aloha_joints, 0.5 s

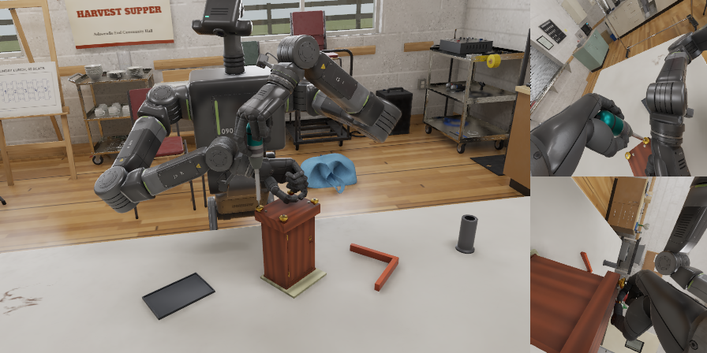R joints 63 24 -63 112 66 -45 -71, 458 110 202, 71 50 -50, -58 82 -1, 0, tips 17 37 106, 18 57 108, 6 43 74, -10 40 66, -21 39 60. L joints 90 22 -50 97 83 -90 10, 473 7 351, 0 -5 -100, -50 87 -4, 27, tips 15 -27 124, 23 -68 125, 7 -70 125, -10 -43 56, -21 -42 51. Torso joints 246. Base. Camera 1331 -71 654, -91 10 -40, 13 99 -5
[1.577, 0.390, -0.867, 1.687, 1.452, -1.571, 0.183, 0.28, 0.015, -0.027, 0.124, 0.023, -0.068, 0.125, 0.007, -0.070, 0.125, -0.010, -0.043, 0.056, -0.021, -0.042, 0.051, 1.105, 0.418, -1.095, 1.953, 1.156, -0.790, -1.238, 0.00, 0.017, 0.037, 0.106, 0.018, 0.057, 0.108, 0.006, 0.043, 0.074, -0.010, 0.040, 0.066, -0.021, 0.039, 0.060, 0.246, 0.000, 0.000, 0.000]

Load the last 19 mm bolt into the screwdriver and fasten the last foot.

[1.582, 0.390, -0.864, 1.684, 1.456, -1.575, 0.182, 0.13, 0.016, -0.042, 0.120, 0.022, -0.063, 0.124, 0.006, -0.061, 0.122, -0.010, -0.042, 0.056, -0.021, -0.042, 0.051, 1.105, 0.418, -1.095, 1.953, 1.156, -0.790, -1.238, 0.00, 0.017, 0.038, 0.107, 0.018, 0.056, 0.108, 0.006, 0.043, 0.073, -0.010, 0.040, 0.065, -0.021, 0.039, 0.059, 0.246, 0.000, 0.000, 0.000]
